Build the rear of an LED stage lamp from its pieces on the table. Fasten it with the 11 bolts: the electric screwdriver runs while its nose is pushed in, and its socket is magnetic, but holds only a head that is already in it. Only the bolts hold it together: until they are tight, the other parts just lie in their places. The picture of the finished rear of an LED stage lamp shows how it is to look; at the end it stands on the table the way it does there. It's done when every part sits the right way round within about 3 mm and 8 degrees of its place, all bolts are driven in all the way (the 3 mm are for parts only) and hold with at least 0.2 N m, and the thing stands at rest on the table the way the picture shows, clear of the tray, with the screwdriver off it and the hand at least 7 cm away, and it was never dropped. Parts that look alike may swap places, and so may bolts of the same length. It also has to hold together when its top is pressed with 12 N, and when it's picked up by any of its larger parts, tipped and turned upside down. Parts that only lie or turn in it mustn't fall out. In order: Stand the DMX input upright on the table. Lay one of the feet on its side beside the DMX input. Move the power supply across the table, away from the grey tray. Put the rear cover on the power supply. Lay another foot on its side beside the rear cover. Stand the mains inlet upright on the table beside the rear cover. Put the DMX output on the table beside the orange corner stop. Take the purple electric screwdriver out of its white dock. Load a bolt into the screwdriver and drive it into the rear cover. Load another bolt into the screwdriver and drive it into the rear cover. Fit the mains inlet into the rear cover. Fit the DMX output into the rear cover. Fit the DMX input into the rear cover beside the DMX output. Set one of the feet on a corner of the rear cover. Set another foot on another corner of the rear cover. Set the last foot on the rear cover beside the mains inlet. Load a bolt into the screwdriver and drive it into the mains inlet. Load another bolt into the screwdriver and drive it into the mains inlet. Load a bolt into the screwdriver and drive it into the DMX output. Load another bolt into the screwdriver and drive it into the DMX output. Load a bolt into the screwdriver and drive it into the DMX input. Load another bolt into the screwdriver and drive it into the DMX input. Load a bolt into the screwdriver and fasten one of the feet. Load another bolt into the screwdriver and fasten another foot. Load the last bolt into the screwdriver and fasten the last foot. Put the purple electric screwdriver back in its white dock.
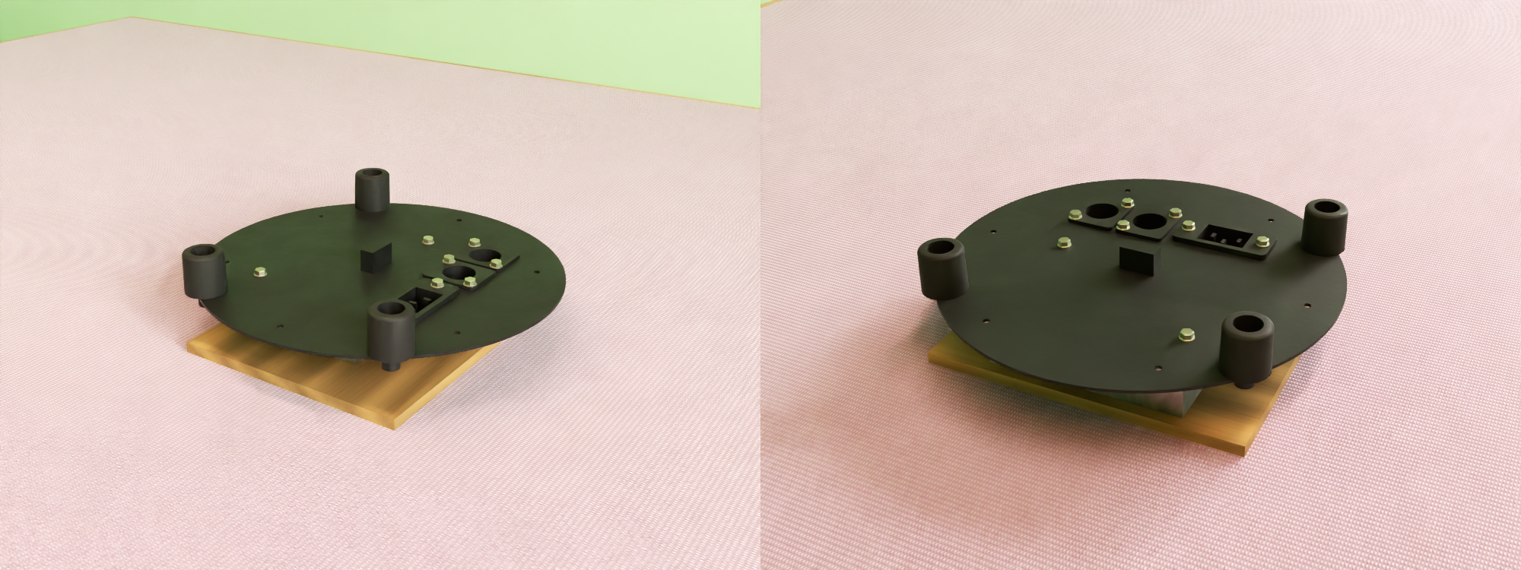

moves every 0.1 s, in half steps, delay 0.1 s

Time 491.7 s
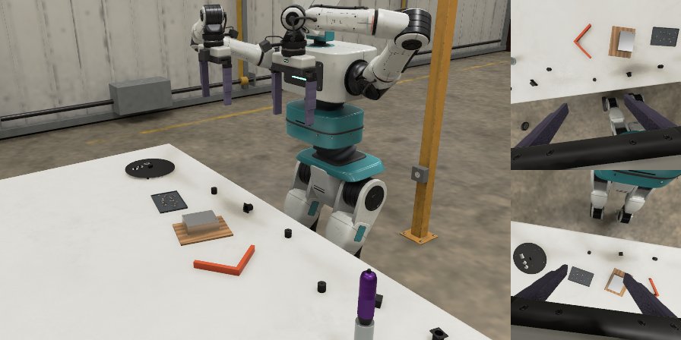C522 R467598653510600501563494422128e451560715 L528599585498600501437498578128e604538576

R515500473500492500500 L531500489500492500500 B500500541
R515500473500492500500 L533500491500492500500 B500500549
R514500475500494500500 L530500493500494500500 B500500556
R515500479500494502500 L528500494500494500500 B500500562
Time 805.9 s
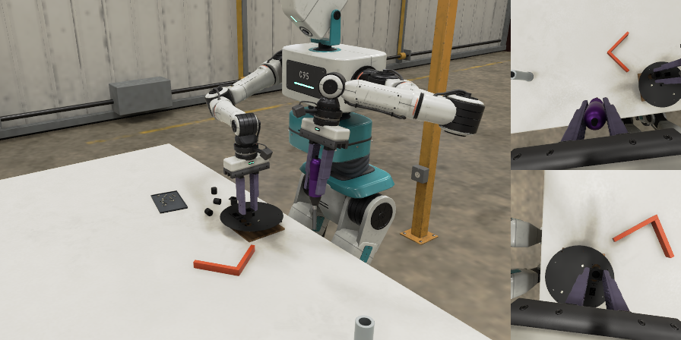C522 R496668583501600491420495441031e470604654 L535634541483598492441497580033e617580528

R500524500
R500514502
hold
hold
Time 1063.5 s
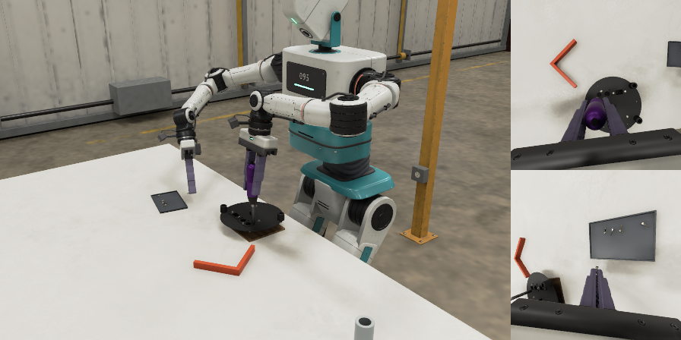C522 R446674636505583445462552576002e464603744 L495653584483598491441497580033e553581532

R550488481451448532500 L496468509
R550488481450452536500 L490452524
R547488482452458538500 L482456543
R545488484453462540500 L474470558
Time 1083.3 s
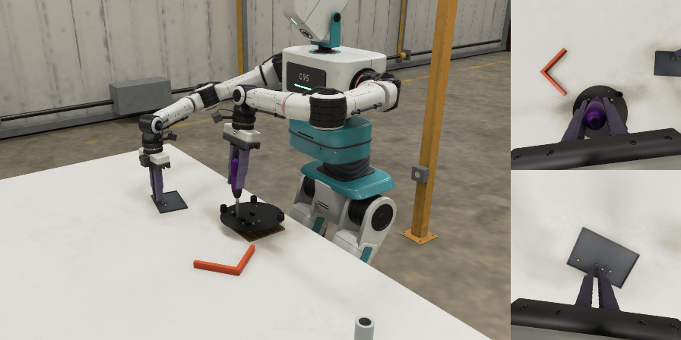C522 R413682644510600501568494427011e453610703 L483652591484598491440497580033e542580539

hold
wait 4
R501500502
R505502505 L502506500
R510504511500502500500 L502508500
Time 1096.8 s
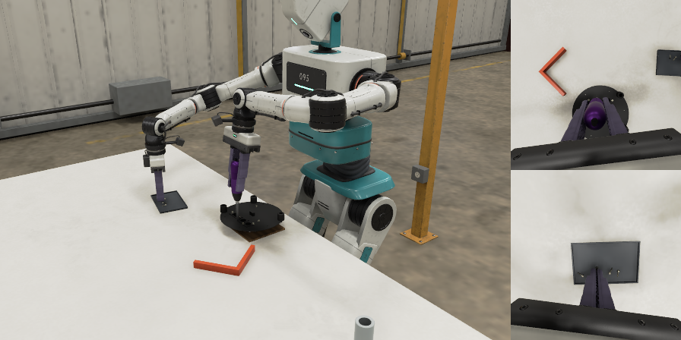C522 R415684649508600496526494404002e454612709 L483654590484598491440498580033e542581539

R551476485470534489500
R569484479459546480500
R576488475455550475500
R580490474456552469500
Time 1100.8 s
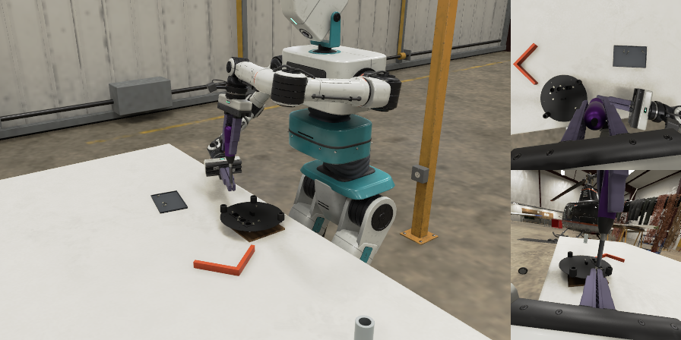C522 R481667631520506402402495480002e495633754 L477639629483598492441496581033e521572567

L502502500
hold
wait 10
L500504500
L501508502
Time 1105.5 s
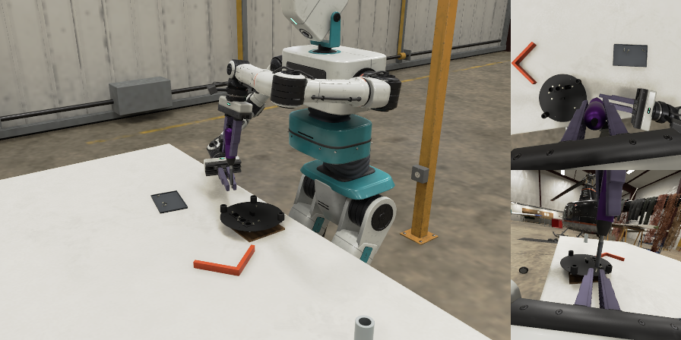C522 R480668635520506402402495480012e496632756 L477641630483598492441496581033e520573567

R499502504
hold
hold
hold
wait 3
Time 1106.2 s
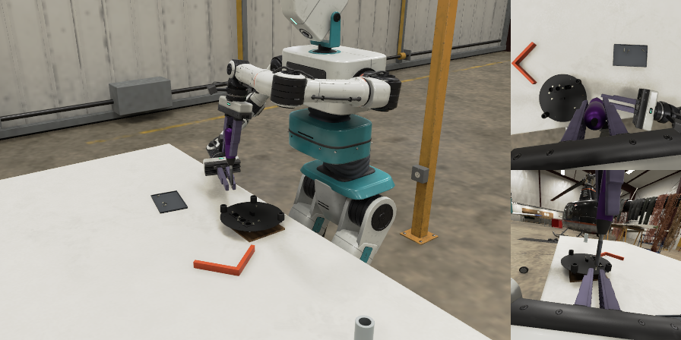C522 R480668635520506402402495480012e496632756 L477641630483598492441496581033e520573567

hold
hold
hold
hold
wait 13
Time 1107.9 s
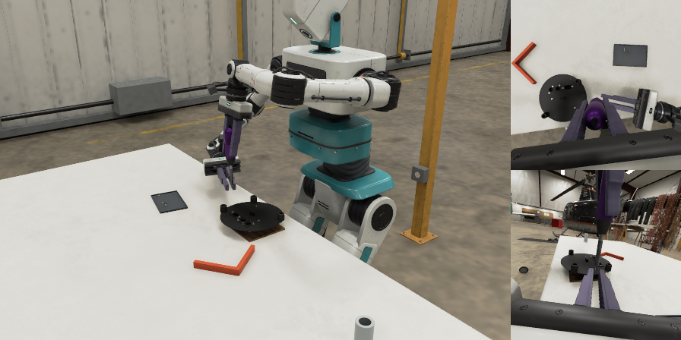C522 R480668635520506402402495480012e496632756 L477641630483598492441496581033e520573567

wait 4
R497500505502500500503 L504498491
R486500517504500501500 L513500470
R470504524515500506500 L523502446
R447512524532498512495 L528504424
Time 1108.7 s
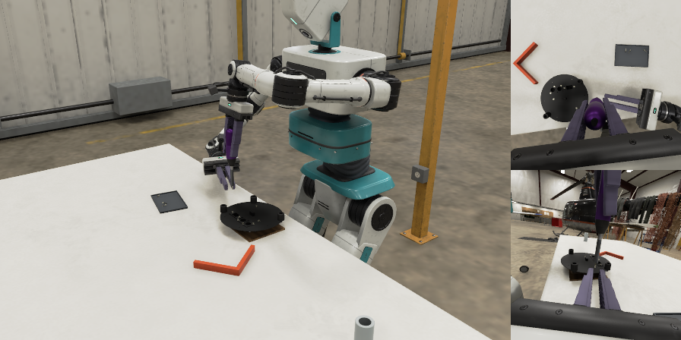C522 R476668638520512403402494479015e493628758 L480641623483598492441496581033e524573560

R429516522543498516500 L531504413499498498500
R421516522547498517500 L532504409
R418514524549498518505 L532504409e563498433
R414512525549498518500 L532502409
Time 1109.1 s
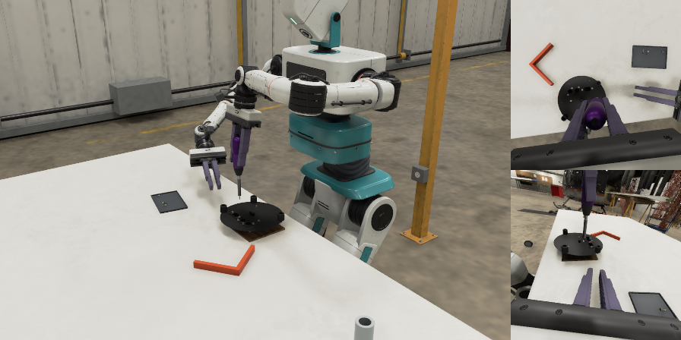C522 R462671642519543412404491475010e479614756 L486642606483598492440497580033e537574544

R414512525549498518500 L527506420
R416510525549498518500 L517516444
R415510527550496516500 L509524469
R413510529550496516500 L505524489
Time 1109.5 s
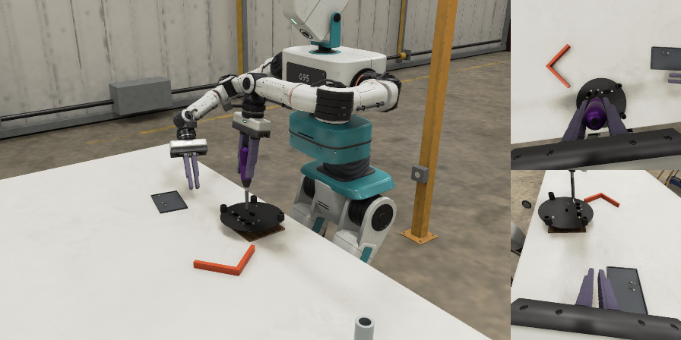C522 R444673646513574434406488469010e468613746 L491645591484598491440497580033e547576536

R414508527550496516500 L503516497
R414504527550496516500 L502506500
R417504528550494516500
R423506529550494516500
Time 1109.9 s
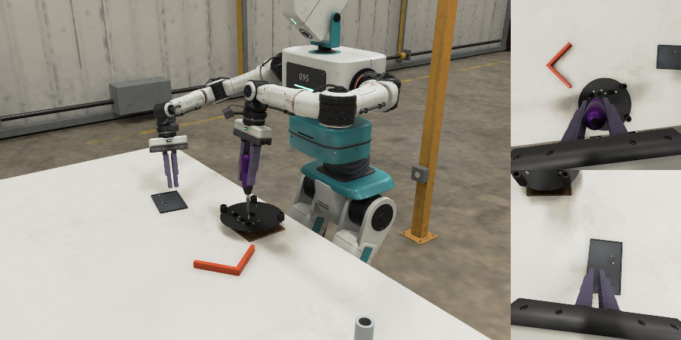C522 R424675652505594467408491462010e458611727 L491648590484598491440497580033e547578536

R439510523540496512500
R464520512523498507500
R485528505
R496526501
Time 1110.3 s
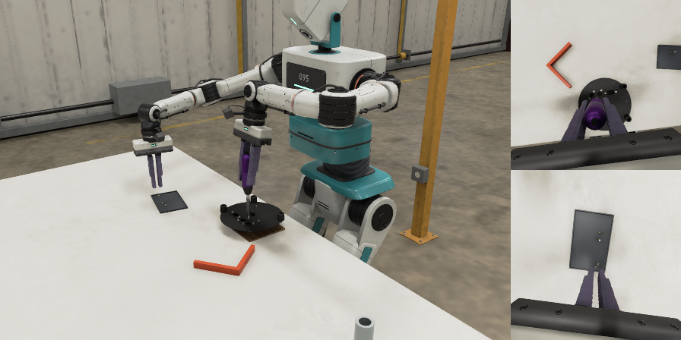C522 R413679656498600490409495458010e454610716 L491648590484598491440497580033e547578536

R500518500500498500500
hold
R502502499
hold
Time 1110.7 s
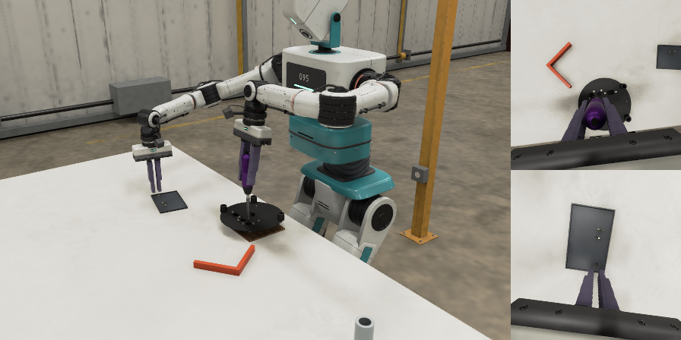C522 R413681656498600491410495457010e455611715 L491648590484598491440497580033e547578536

hold
hold
hold
hold
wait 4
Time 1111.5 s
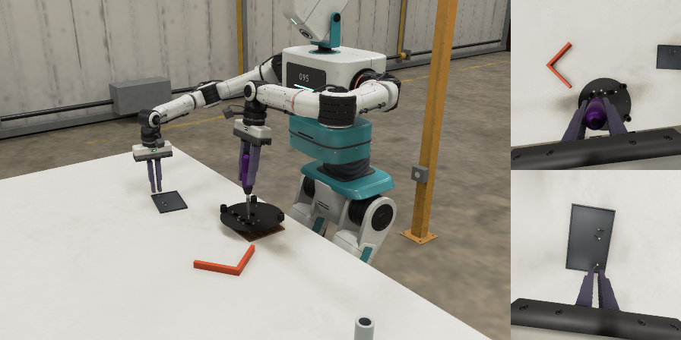C522 R413681655498600490410495457010e455611715 L491648590484598491440497580033e547578536

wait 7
L500500500
L498504500
L498508500
L498508501
L498506500
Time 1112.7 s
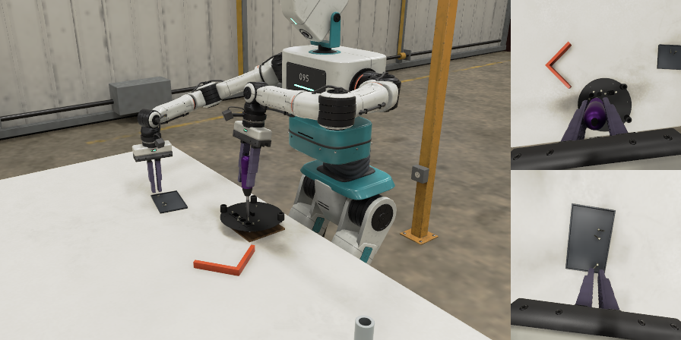C522 R413681655498600490410495457010e455611715 L491650590484598491440497580033e547578536

L500504500
hold
hold
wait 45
L500502500
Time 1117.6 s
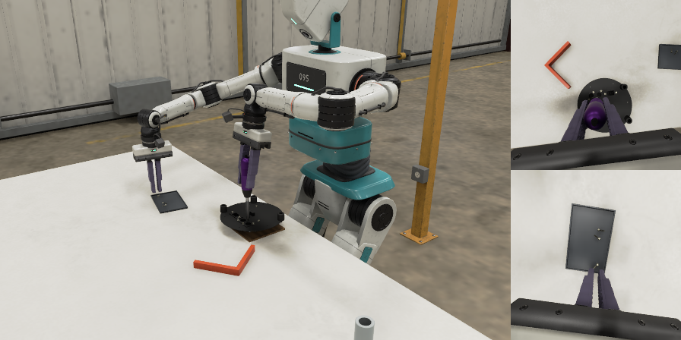C522 R413681655498600490410495457010e455611715 L491651590484598491440497580033e547579536

L500506500
L500506500
L500504500
L500506500
hold
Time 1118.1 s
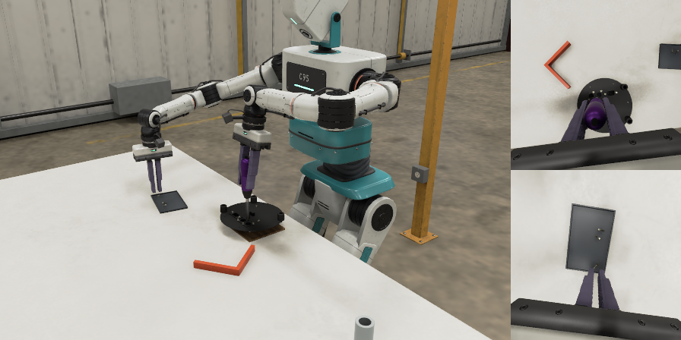C522 R413681656498600490410494457010e455611715 L491652590484598491440497580033e546579536

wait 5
R500500500500500500505
hold
L500506500
R503502495500492500500 L500508500
R507504487500482500497 L500510500
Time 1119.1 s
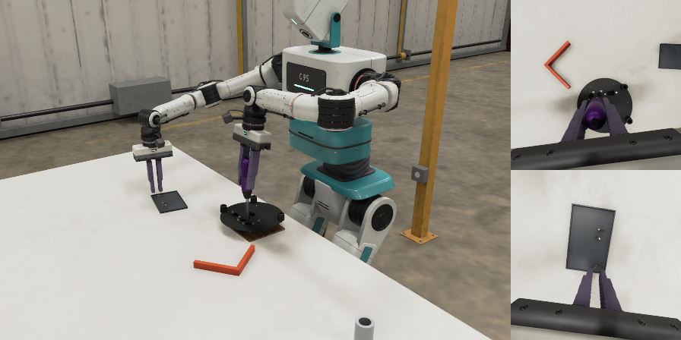C522 R413682655499600490411494455015e455611715 L491652590484598491440498580033e546580536

R511504480500474500500 L500510500
R511504478502466500500
R511506480502468500507 L500510500
R508506483500474500500
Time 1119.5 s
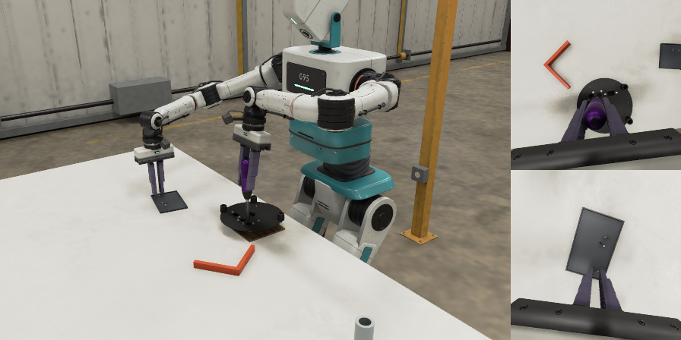C522 R416682652500600491422495438012e454612713 L491652590484598491440498580033e546580536

R505508489500484500500
R501510496
R500510500
R500508500 L500510500
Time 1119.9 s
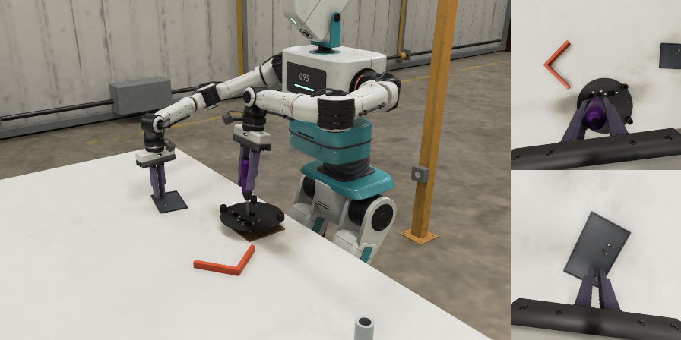C522 R416684651501600491428495430012e454612711 L491653590484598491440498580033e546580536

hold
R500502500500500500488
L500510500
hold
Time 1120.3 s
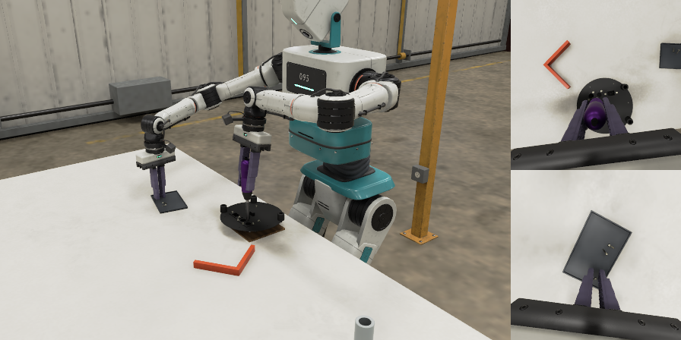C522 R417685651501600491428495431012e455612711 L491653590484598491440498580033e546580536

hold
hold
R498500500
hold
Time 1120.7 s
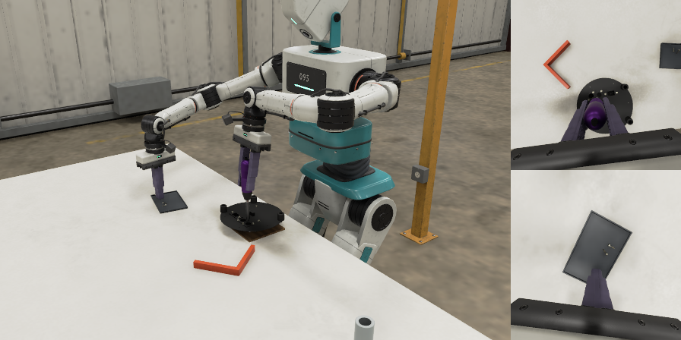C522 R416685651501600491428495431000e455612711 L491653590484598491440498580033e546580536

R503500495 L500510500
R509500490
R511500486
R511502486 L500510500
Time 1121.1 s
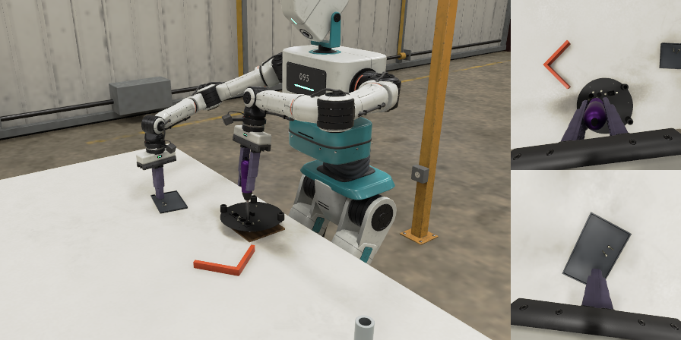C522 R418685649501600491428495431000e455613711 L491653590484598491440498580033e546580536

R511502488
R509500488 L500512498
R506500493
R501500496500500500514 L500512500
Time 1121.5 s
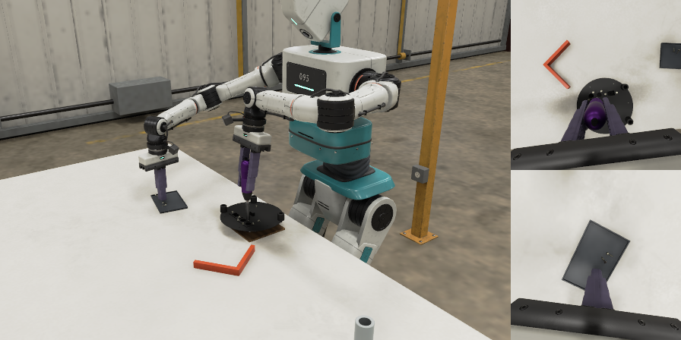C522 R420685647501600491428495431000e455613710 L491653590484598491440498580033e546580536

R500502500
L500512500
hold
hold
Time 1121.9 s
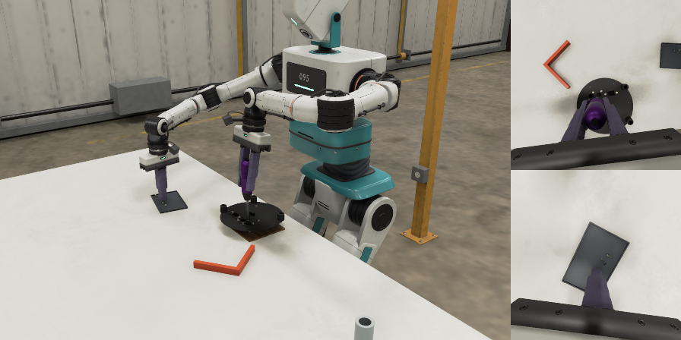C522 R420685647501600491428494431014e455613710 L491653590484598491440498580033e546580536

hold
hold
R498494500
R500488500500502500495 L500512500
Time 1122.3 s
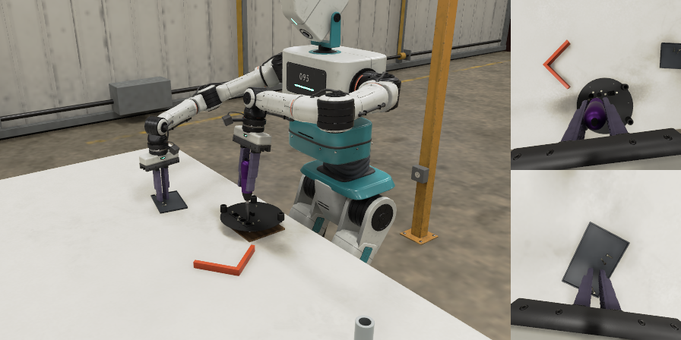C522 R420684647501600491428495431014e455613710 L491653590484598491440498580033e546580536

R500484502500514500500
R497486505500530500500
R496492509498550500500 L500514500
R495500513500566500500
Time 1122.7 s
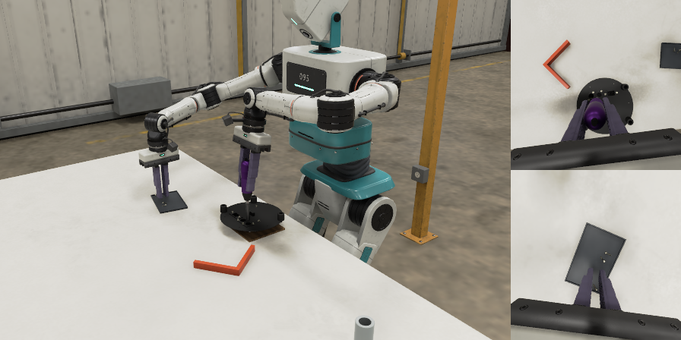C522 R420681647499600491414494449008e454612711 L491654590484598491440498580033e546580536

R496504518500572498500
R496504516500572498500
R497502514500562500500
R498500510500546500500
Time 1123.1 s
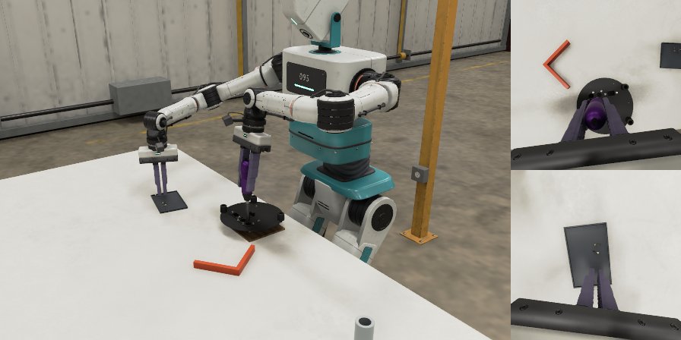C522 R418682649495600493400495499008e455613714 L491654590484598491440498580033e546580536

R499500504500526500500
hold
R498502500
hold
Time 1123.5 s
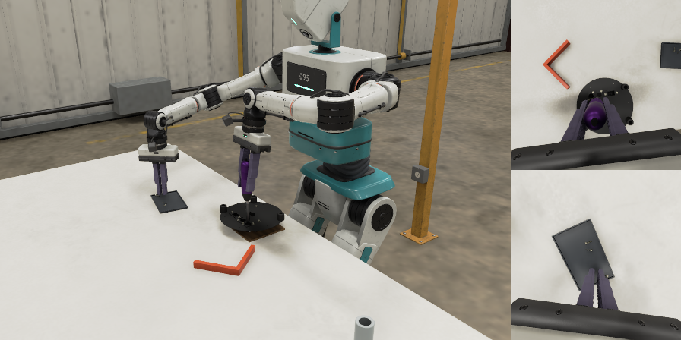C522 R418682649494600493401495511008e455614714 L491654590484598491440498580033e546580536

hold
hold
hold
hold
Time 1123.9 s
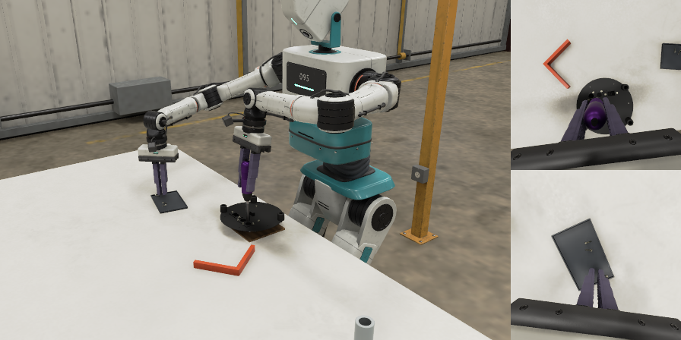C522 R418682649494600493401495511008e455614714 L491654590484598491440498580033e546580536

hold
hold
hold
hold
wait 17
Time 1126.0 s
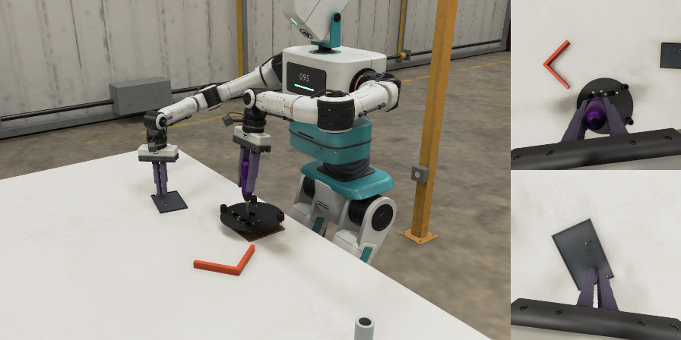C522 R418682649494600493401495510008e455614714 L491654590484598491440498580033e546580536

hold
hold
hold
hold
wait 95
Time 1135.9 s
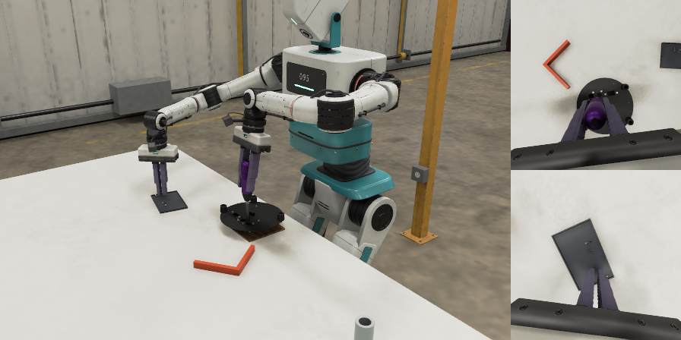C522 R418682649494600493401495510008e455614714 L491654590484598491440498580033e546580536

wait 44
L500498500
L502472500
L513450499
L531436499
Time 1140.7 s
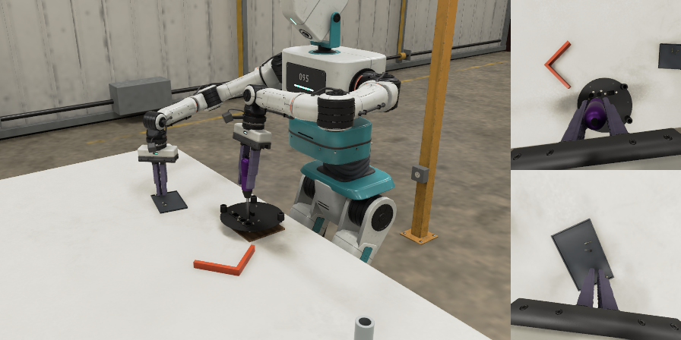C522 R418682649494600493401495510008e455614714 L493646590484598491440497580033e547578535

L547434501
L553434500
L543450500500502500500
L520476501
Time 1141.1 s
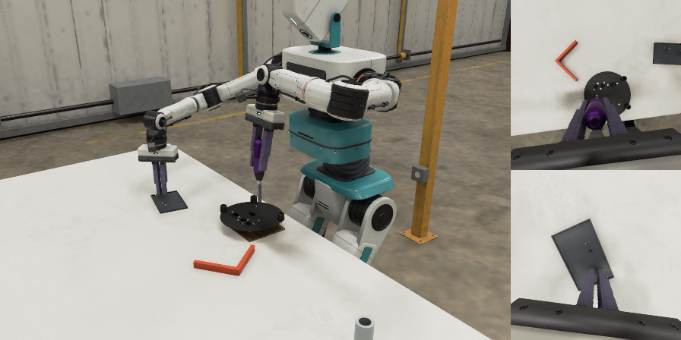C522 R418682649494600493401495510008e455614714 L503634590483598492441497581033e554571532

hold
hold
hold
hold
hold
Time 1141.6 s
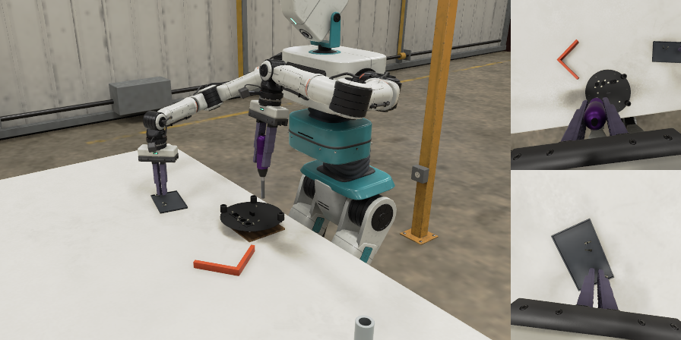C522 R418682649494600493401495510008e455614714 L502634590483598491441497581033e554571532

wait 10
R500500500500506500503
R500498500500522500500
R498496500500542500500
R498492501500560500500
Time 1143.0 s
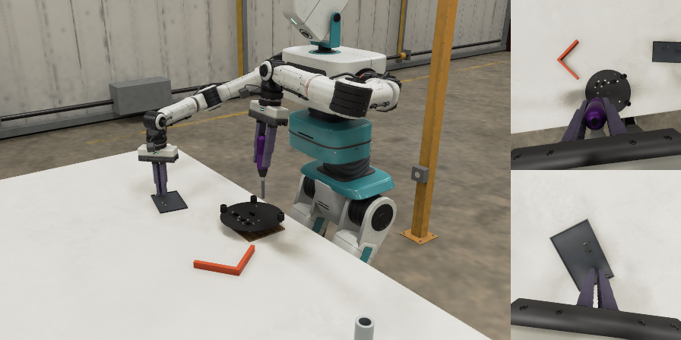C522 R417682648493600495404495527011e455614714 L502634590483598491441497581033e554571532

R496490501500574500500
R496492501500578502500
R496492501500578502500
R496490501500578500500
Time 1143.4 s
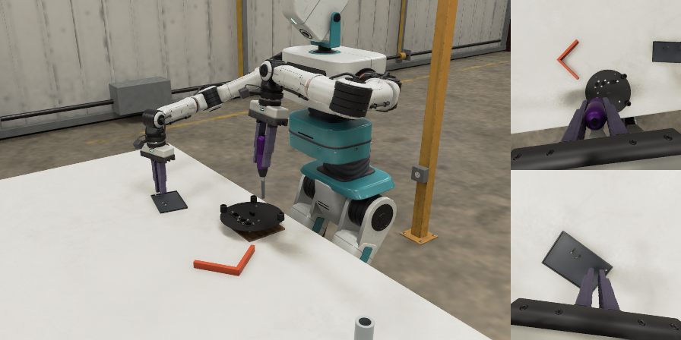C522 R415680647491600499430494571011e456615714 L502634590483598491441497581033e554571532

R496492501500578500500
R496494501500578500500
R498494501500580500500
R498494501500580500500e506512493
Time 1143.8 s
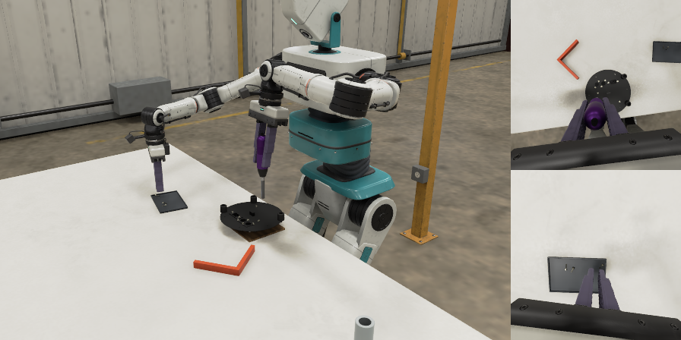C522 R411678648492600505490494599011e456616713 L502634590483598491441497581033e554571532

R496496501500578500500
R498498501500578500500
R498502501500570500500
R498510500500542500500
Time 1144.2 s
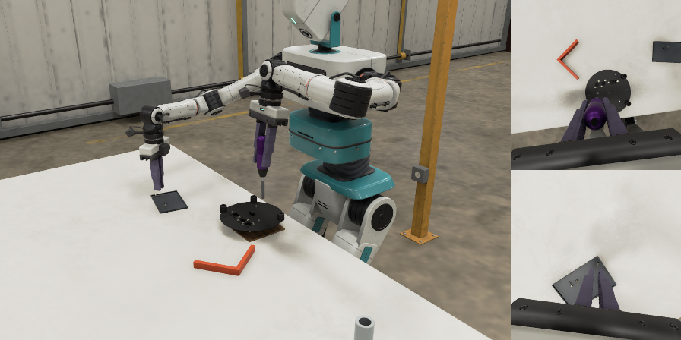C522 R408677650496600508547494588011e457618712 L502635590483598491441497581033e554571532

R496518501502518500500
R498520500
R500518498500500500500
R500510500
